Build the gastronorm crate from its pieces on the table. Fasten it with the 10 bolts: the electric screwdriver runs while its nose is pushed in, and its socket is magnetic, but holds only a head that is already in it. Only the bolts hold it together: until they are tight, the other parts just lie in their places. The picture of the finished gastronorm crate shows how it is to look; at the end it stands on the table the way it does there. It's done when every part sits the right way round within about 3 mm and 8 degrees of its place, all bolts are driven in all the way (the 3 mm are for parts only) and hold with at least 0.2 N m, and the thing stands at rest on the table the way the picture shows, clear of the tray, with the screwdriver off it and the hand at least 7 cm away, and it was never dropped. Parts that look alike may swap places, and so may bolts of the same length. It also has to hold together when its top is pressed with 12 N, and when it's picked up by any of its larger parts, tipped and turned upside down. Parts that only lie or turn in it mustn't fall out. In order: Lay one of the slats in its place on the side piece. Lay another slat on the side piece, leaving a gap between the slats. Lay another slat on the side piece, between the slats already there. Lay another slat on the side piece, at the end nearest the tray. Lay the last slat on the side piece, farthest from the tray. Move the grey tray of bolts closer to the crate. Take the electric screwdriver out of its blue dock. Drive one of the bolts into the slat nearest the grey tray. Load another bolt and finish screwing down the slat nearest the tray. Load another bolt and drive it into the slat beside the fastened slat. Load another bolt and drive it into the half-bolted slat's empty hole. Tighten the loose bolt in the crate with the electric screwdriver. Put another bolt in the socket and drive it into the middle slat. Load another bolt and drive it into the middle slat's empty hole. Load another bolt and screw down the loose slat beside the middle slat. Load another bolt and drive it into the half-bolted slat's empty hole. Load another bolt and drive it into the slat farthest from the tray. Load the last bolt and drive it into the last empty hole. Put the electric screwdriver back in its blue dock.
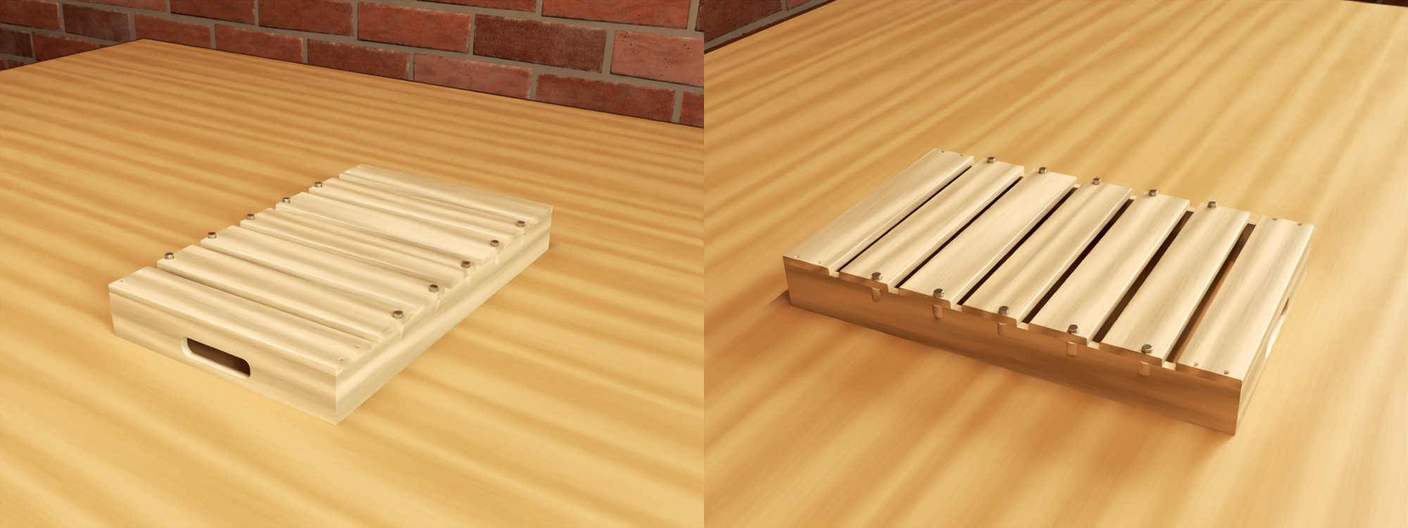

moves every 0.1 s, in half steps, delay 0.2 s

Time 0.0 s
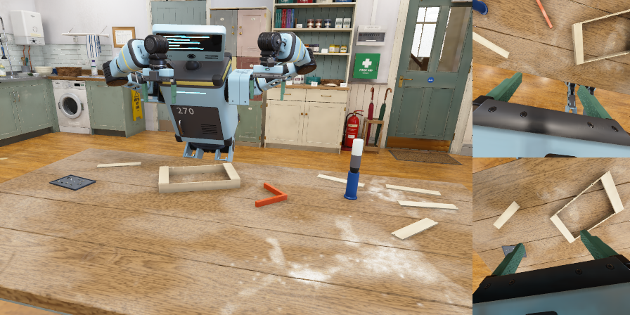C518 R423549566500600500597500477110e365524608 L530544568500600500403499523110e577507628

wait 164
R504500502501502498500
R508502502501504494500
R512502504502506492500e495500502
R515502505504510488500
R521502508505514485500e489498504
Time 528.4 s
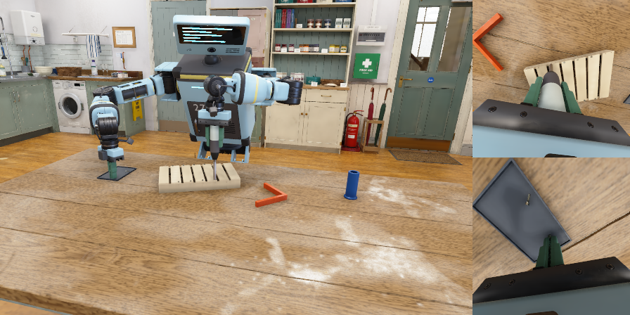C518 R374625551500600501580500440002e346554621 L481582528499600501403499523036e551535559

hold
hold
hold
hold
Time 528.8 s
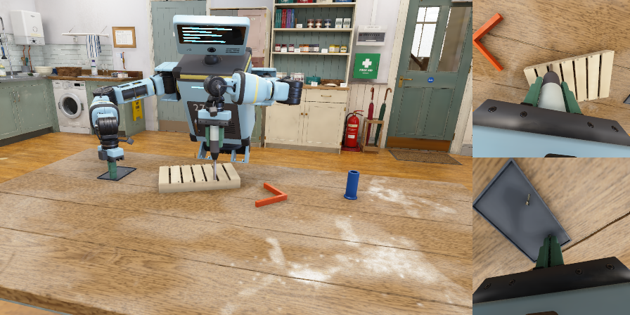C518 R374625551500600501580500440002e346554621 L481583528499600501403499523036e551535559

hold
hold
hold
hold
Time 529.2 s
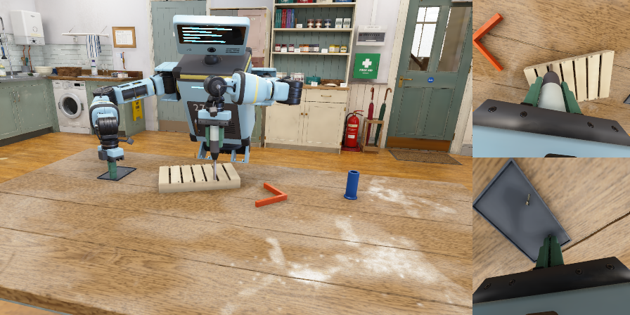C518 R374625551500600501580500440002e346554621 L481583528499600501403499523036e551535559

hold
hold
hold
hold
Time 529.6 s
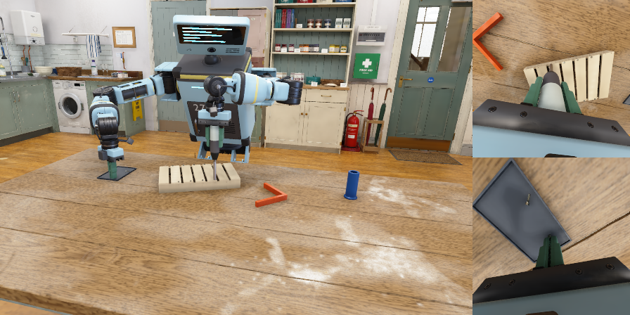C518 R374625551500600501580500440002e346554621 L481583528499600501402499522036e551535559

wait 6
R501488498
R503466499
R522446493498506486500
R548438489495516466500e487484512
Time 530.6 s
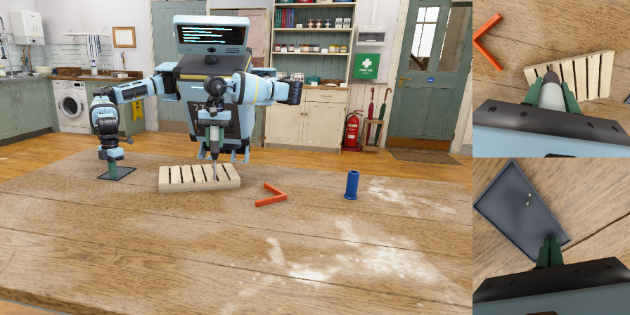C518 R374625551500600501580501440002e346553621 L481583528499600501403499523036e551535559

R580450484492528445500
R607470478494538428500
R618486475501542427500
R617492472508542435500e514546498
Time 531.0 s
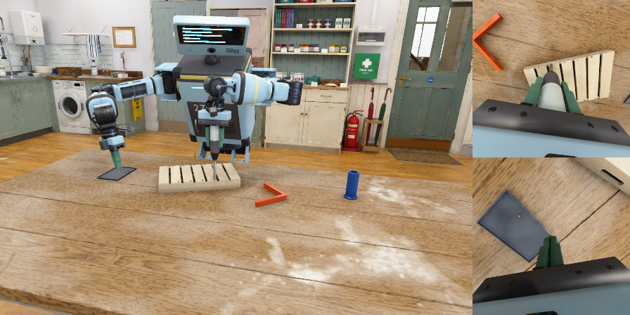C518 R384613549523597496570481432002e343551623 L481583528499600501403499523036e551535559

R615494473515538445500
R614492475519536454500
R614494475523534463500e535528471
R611494476528532472500
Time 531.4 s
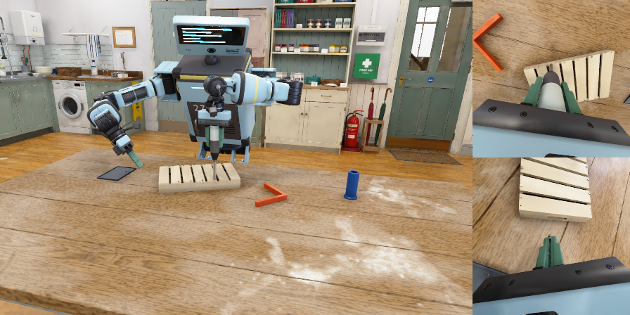C518 R409610544563577487531460414002e346561622 L481583528499600501403499523036e551535559

R609494475529530479500
R609498475531530482500
R607500476534530486500
R607500478534528490500e559494449
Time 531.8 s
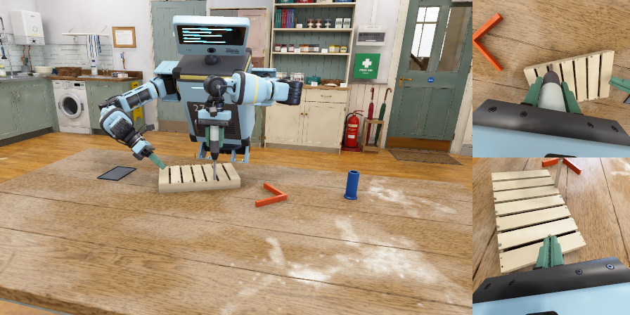C518 R434609538575564484501475403002e355566615 L481583528499600501403499523036e551535559

R599506478523522494500
R586514481513512497500
R558516487505506498500
R530516493
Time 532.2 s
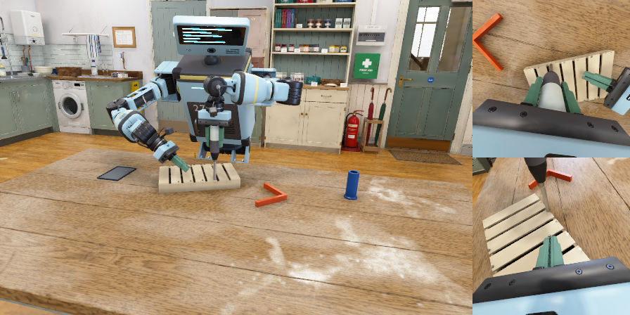C518 R457609533577562483480498402002e368566604 L481583528499600501403499523036e551535559

R513516496
R511514496
R511514496
R511514496
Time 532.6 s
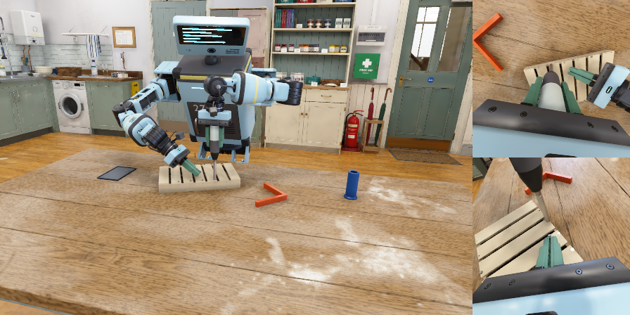C518 R466613532577561483477501403002e375568601 L481583528499600501403499523036e551535559

R507510499
hold
hold
hold
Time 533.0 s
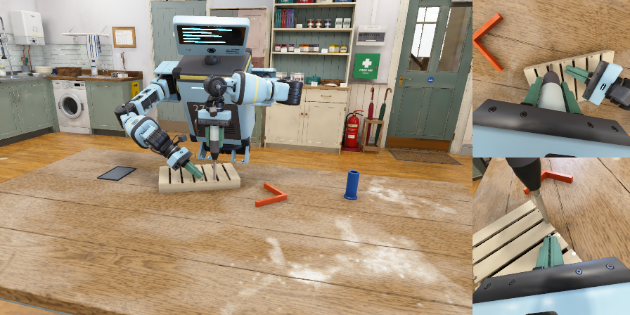C518 R468614531577561482477500403002e378570600 L481583528499600501403499523036e551535559

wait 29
L500502500
L500496500
L500494500
L500490500
L500484500
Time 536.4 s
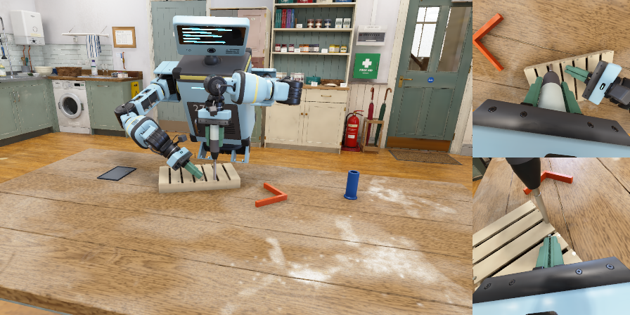C518 R468614531577561482477500403002e378570601 L481582528499600501403499523036e551535559

L500480500
L500484500
R500504500 L500486500
R496490503
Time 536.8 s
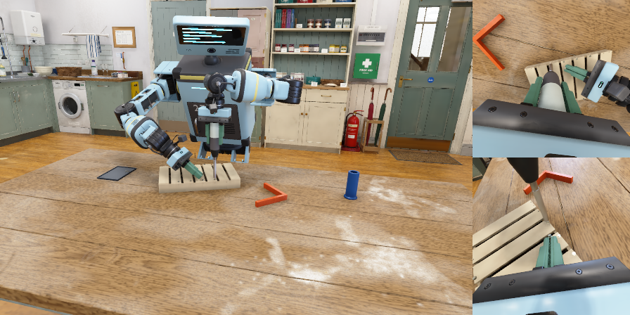C518 R468614531577561482477500403002e378570601 L481580528499600501403499523036e551534559

R490472506e483478498
R464468518
R435482532 L497496501
R417496541 L488484505501500503500
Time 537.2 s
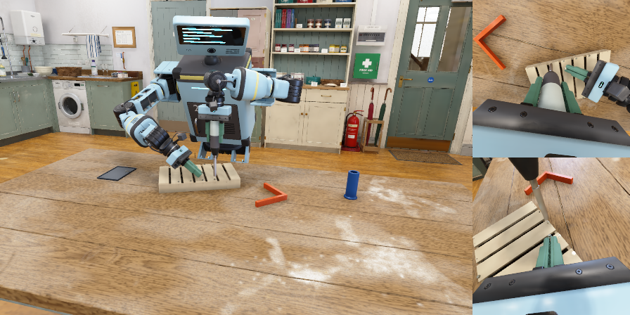C518 R467612532577561483478501403002e376568600 L481578528499600501403499523036e551533559

R409504543 L477472511502500505500e491484500
R405506546 L452478523503500513500
R408504545e433496560 L427492537505500521500
R407508547 L411500547506500523500
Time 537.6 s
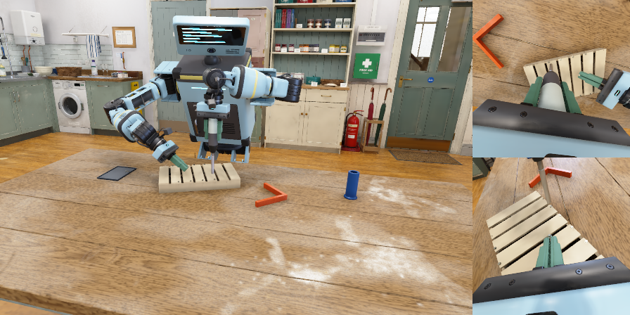C518 R450610539577562482477500403002e361567610 L478575529497600501403497523036e549532559

R408504545 L405496550506500528500e469514495
R407504547 L400496550506500528500
R408506545 L400496550506500528500
R416510542 L402500551508500529500e462524496
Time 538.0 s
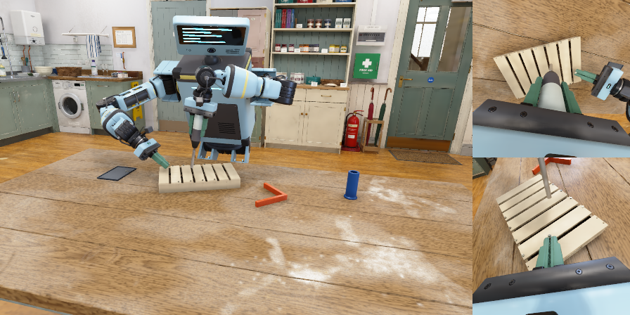C518 R429611549577561482477500403002e347565624 L460574538480598506405480522036e543535558

R426506536 L403494550505500530500
R445504528 L412496545504500527500
R463502519 L424498540506500523500
R482502509 L446510527503500515500
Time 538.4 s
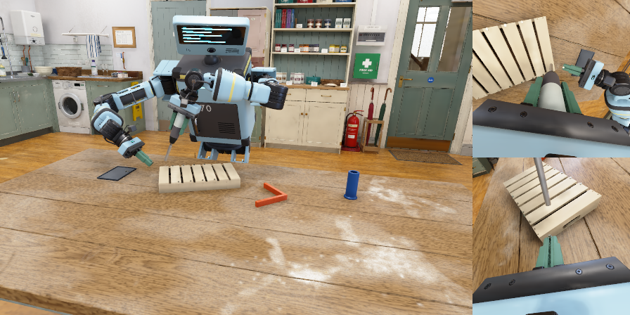C518 R411612558577561482477500403002e338564638 L439574549460591510411459521036e535539557

L470516511
R500500500 L487514503
R500500500
L500498500
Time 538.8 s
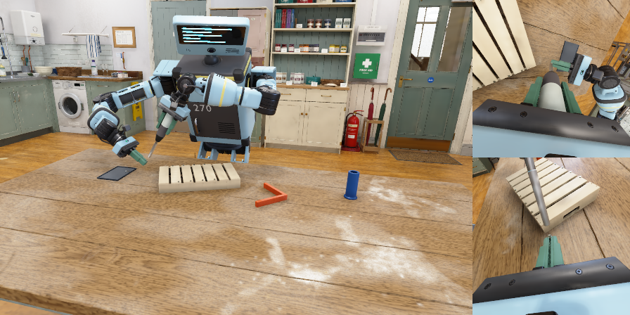C518 R406613561577561483478501403002e337564642 L426576555450586512416449520036e528544558

hold
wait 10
L500498500502500501500
hold
hold
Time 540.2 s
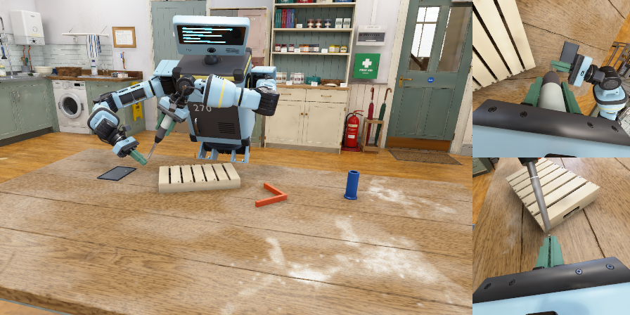C518 R406613561577561483478501403002e337564642 L426577555450586512416449520036e528544558

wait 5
L499500502
L496506503e498496499
Re497494496 L494510504
L494508504
L496506503
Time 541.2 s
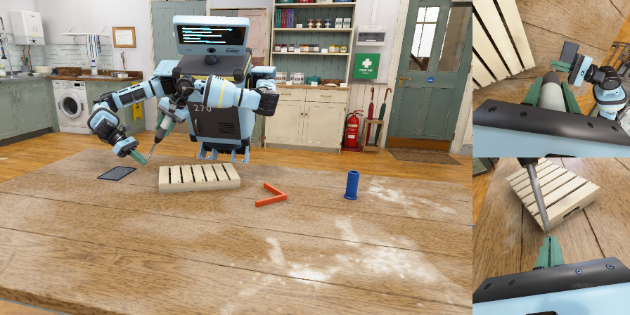C518 R406613561577561483478501403002e337564642 L425578556450586513416449519036e528544558

L497506501
L497504501
L497502501
R500498500 L498502504
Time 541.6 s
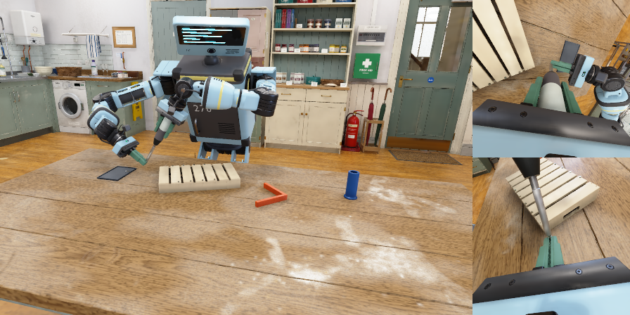C518 R406612561577561483478501403002e336563641 L424579556450586513416449519036e527545558

L498504504
L498504504
L496506503
L495508502
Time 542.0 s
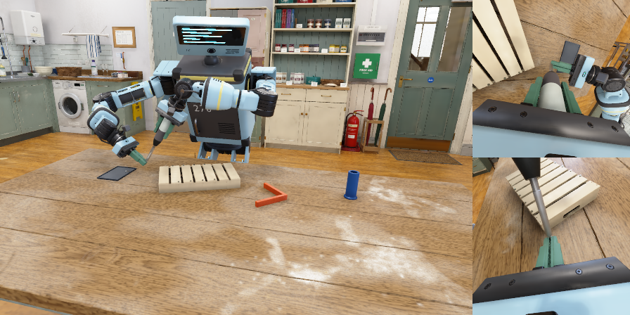C518 R406613561577562483478501403002e336563641 L424580556450586512416449519036e526546558

L495508502
L495508502
L496510504
L496510504
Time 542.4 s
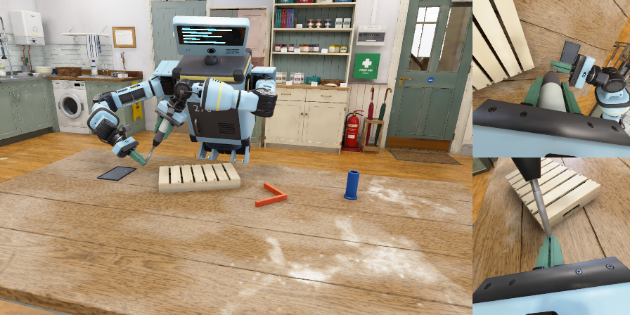C518 R405613561577562483478501403002e336563641 L423581556450586512416449519036e526546558

hold
hold
L499502502
L500498500
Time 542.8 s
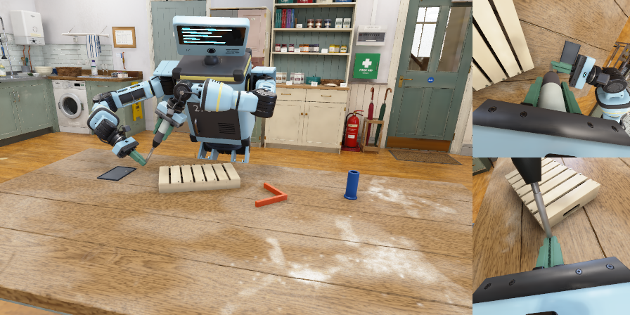C518 R405613561576562483478501403002e336563641 L423582556450586512416449519036e526546558

L502496501
L503496499
L503494499
L503494499
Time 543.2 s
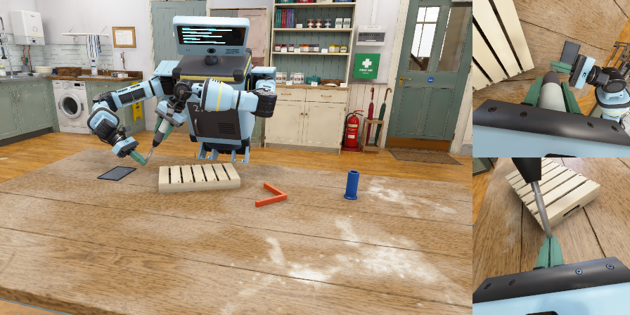C518 R406613561577562483478501403001e336563641 L423581556450586512416449519036e526546558

hold
hold
hold
hold
hold
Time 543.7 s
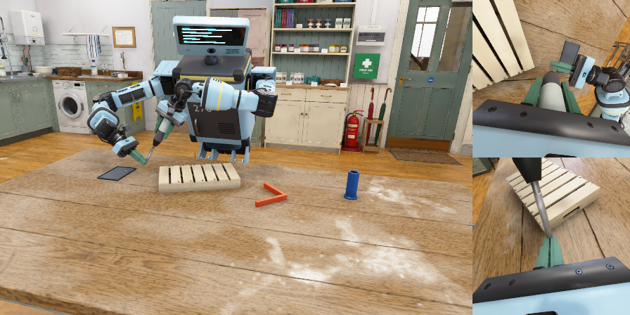C518 R406612561577561483478501403001e336563641 L424580556450586512416449519036e526546558

hold
hold
L500496500
hold
hold
L502496501
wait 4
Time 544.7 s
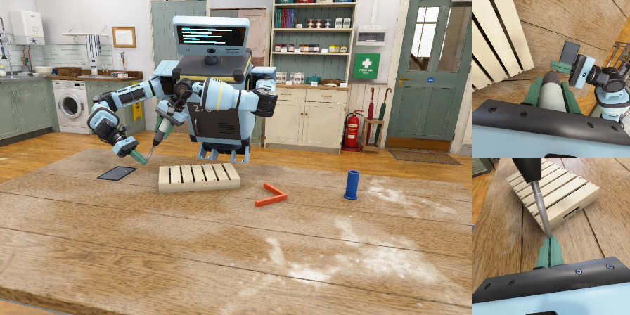C518 R406612561577561483478501403001e336563641 L424580556450586512416449519036e526546558

hold
R500502500500500500524 L500498500
hold
hold
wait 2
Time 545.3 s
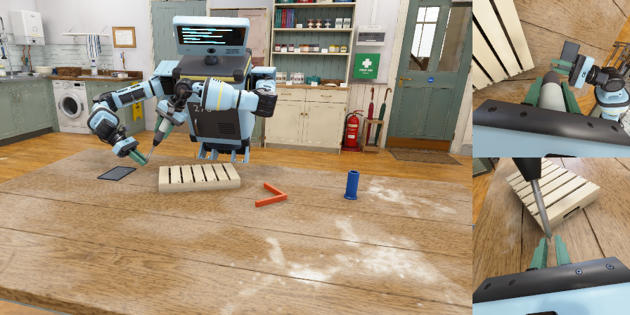C518 R406613561577561483478501403024e336563641 L423580556450586513416449519036e526546558

hold
hold
hold
hold
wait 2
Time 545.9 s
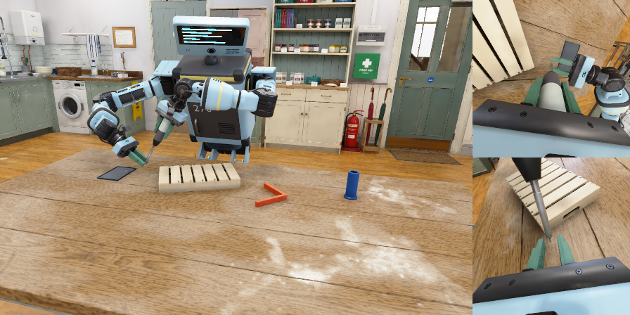C518 R406613561577561483478501403025e336563641 L423580556450586513416449519036e526546558

hold
hold
hold
hold
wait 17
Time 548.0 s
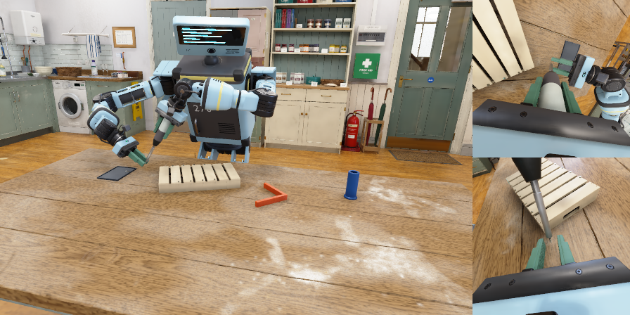C518 R406613561577561483478501403025e336563641 L423580556450586513416449519036e526546558

hold
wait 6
R494496504 L504492500
R478484507 L515480501
R470478510495494509486 L531470505499500497500
